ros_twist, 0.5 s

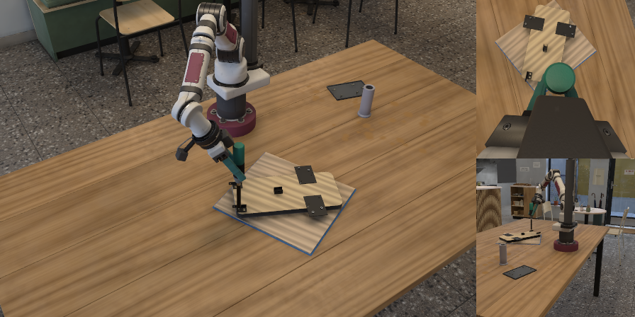R 386 -225 176, 17 47 -87, 94 -35 0, 30. Camera 1183 -754 1045, -63 42 -65, 55 83 0

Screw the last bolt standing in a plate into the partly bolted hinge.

twist: {linear: {x: 0.004, y: 0.002, z: -0.010}, angular: {x: 0.00, y: 0.00, z: 0.00}}
gripper: {position: 0.000}
